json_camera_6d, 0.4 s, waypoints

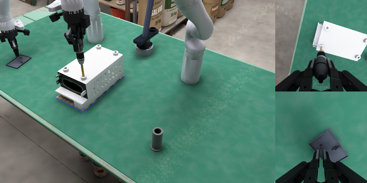R -661 -215 1439, 0 76 65, 50 56 -66, 8. L -228 -183 1017, -1 76 65, 28 -62 73, 29. Camera 826, 1 -76 -65
{"right": {"position": [-0.661, -0.215, 1.439], "rotation": [0.866, -0.323, 0.381, 0.499, 0.564, -0.658], "gripper": 0.008}, "left": {"position": [-0.228, -0.183, 1.017], "rotation": [-0.959, -0.193, 0.210, 0.285, -0.620, 0.732], "gripper": 0.029}}

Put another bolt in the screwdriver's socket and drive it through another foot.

{"right": {"position": [-0.661, -0.203, 1.451], "rotation": [0.888, -0.297, 0.351, 0.460, 0.578, -0.674], "gripper": 0.008}, "left": {"position": [-0.228, -0.179, 1.020], "rotation": [-0.958, -0.191, 0.213, 0.286, -0.619, 0.731], "gripper": 0.000}}
